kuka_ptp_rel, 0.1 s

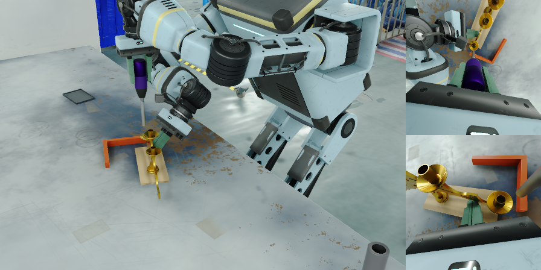R joints 84 14 -83 108 9 -93 83, 518 6 781, 72 2 -69, 3 -100 -1, 0. L joints 119 -3 -69 72 81 -111 -26, 511 -63 984, 0 2 -100, 99 -17 -1, 36. Torso joints 362. Base. Camera 1000 1012 1442, -48 -73 -48, -84 54 1

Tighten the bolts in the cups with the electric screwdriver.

R: GRIP(5.0)
L: GRIP(0.3)
